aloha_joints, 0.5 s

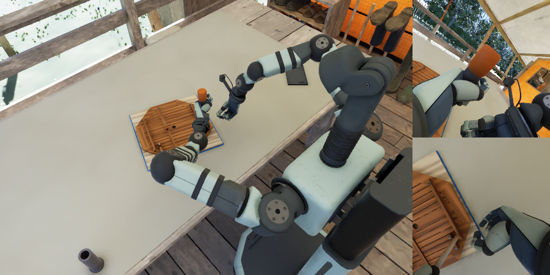R joints 119 23 57 98 44 -17 86, 534 -28 70, 20 82 -54, 5 -56 -83, 6, tips 14 26 90, 15 53 92, 5 37 62, -8 34 55. L joints 110 29 33 107 -49 21 6, 551 -17 177, 6 -100 4, -100 -6 0, 0, tips 30 -53 86, 17 -31 58, 4 -30 57, -8 -29 51. Torso joints 582. Base. Camera -74 531 994, 48 -39 -79, -66 -75 -4
[1.921, 0.508, 0.580, 1.862, -0.852, 0.365, 0.105, 0.00, 0.030, -0.053, 0.086, 0.017, -0.031, 0.058, 0.004, -0.030, 0.057, -0.008, -0.029, 0.051, 2.083, 0.408, 0.994, 1.715, 0.759, -0.299, 1.506, 0.07, 0.014, 0.026, 0.090, 0.015, 0.053, 0.092, 0.005, 0.037, 0.062, -0.008, 0.034, 0.055, 0.582, 0.000, 0.000, 0.000]

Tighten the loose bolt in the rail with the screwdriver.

[1.924, 0.508, 0.578, 1.862, -0.848, 0.364, 0.106, 0.01, 0.028, -0.055, 0.085, 0.017, -0.039, 0.047, 0.005, -0.039, 0.048, -0.009, -0.038, 0.045, 2.082, 0.408, 0.994, 1.715, 0.759, -0.299, 1.506, 0.07, 0.015, 0.026, 0.090, 0.015, 0.052, 0.091, 0.005, 0.037, 0.062, -0.008, 0.034, 0.055, 0.582, 0.000, 0.000, 0.000]
